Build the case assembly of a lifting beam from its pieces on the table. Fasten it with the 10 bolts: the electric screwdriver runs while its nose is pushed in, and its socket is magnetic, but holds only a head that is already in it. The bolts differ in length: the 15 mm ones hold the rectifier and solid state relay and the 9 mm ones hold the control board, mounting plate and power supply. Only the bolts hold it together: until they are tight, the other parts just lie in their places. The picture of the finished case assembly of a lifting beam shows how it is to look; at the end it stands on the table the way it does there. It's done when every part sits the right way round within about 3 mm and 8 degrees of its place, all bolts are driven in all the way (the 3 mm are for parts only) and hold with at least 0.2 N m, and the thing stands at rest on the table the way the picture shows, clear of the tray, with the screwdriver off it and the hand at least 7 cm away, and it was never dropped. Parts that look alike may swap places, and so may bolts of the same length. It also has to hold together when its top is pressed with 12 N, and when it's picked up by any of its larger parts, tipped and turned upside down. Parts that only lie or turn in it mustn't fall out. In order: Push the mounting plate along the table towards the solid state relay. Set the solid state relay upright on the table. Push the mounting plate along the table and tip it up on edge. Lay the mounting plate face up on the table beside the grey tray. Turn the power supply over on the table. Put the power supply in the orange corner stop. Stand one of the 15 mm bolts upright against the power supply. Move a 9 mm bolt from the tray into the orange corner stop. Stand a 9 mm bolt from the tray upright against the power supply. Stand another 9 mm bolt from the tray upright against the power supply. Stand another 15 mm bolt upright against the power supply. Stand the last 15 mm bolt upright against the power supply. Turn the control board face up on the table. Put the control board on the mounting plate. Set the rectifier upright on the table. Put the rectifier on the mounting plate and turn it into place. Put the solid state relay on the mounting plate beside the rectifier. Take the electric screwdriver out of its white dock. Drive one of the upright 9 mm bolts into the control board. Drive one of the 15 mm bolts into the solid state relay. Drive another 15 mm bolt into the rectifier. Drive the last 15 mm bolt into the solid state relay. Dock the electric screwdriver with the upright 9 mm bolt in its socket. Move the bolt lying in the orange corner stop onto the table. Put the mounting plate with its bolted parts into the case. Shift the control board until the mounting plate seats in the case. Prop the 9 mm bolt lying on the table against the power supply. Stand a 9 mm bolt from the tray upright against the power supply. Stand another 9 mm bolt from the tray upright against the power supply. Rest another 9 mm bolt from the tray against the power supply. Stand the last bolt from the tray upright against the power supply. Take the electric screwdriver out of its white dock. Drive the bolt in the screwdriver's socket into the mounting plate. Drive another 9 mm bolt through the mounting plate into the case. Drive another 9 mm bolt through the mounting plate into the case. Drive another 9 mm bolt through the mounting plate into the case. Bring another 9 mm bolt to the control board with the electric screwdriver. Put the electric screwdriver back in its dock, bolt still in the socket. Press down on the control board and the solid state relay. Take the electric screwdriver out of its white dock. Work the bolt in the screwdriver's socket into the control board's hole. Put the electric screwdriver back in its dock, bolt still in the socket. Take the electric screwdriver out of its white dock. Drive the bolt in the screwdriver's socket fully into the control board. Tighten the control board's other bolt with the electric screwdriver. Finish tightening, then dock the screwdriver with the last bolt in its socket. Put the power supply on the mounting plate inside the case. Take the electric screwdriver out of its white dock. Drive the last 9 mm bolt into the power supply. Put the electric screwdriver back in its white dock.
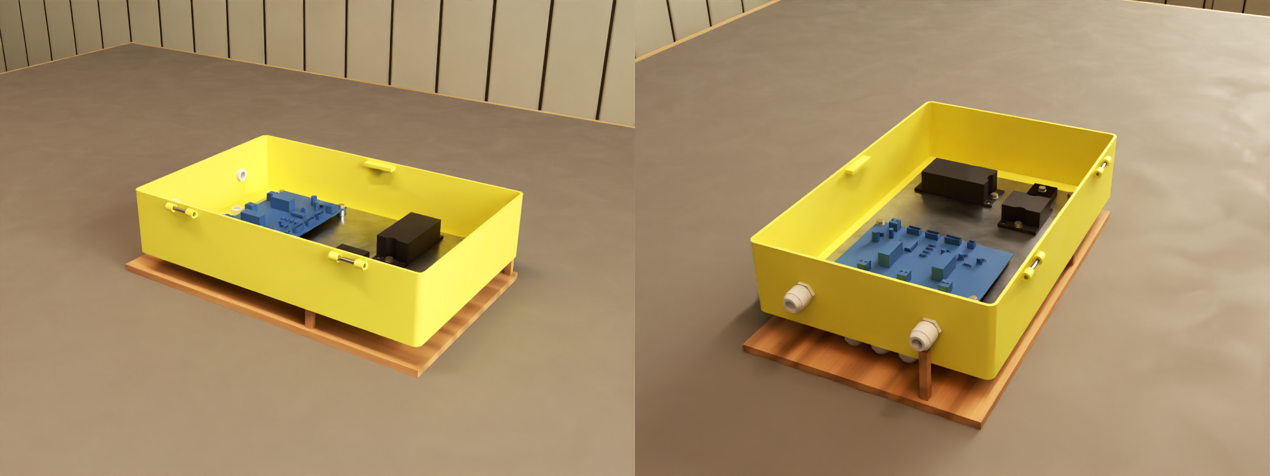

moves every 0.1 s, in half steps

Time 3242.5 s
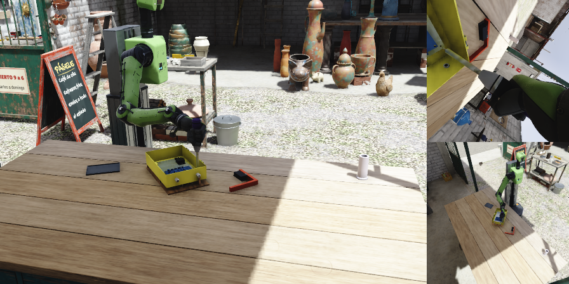C521 R479654652500512401599514501000t536563603i520535572m505534571r491530566e397650742

R500508504
hold
Rr499511487
hold
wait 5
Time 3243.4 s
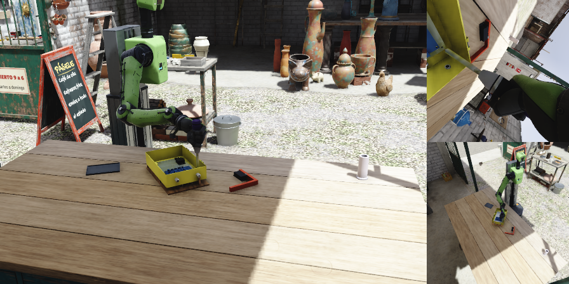C521 R479655652500513401599514502000t536563603i520535572m505534571r492530567e397651742

Rr500512488
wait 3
R500502504r499511487
hold
R498502505
hold
R500502504
hold
